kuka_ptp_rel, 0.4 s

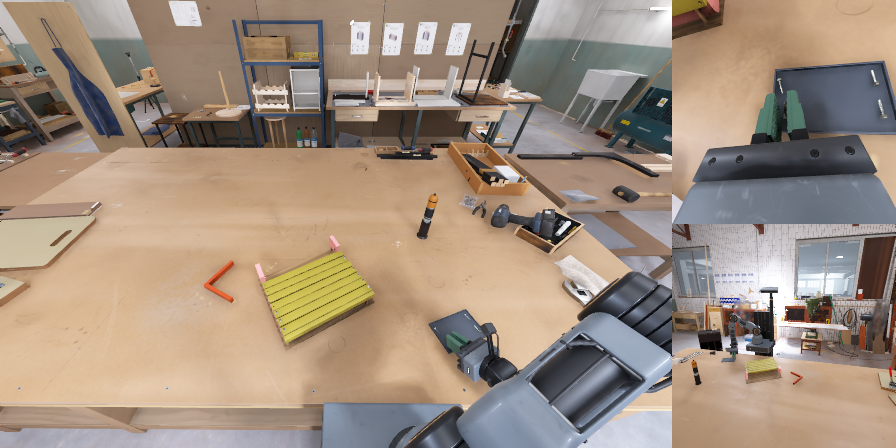R joints 61 50 132 92 64 -2, 349 -172 791, 80 42 -44, 47 -88 0, 11. Torso joints 470. Base. Camera 25 167 1507, 76 1 -65, 1 -100 0

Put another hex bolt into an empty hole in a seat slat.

PTP_REL {A1 -0.21, A2 -0.50, A3 -0.95, A4 -2.60, A5 -0.01, A6 1.55}
GRIP(17.1)
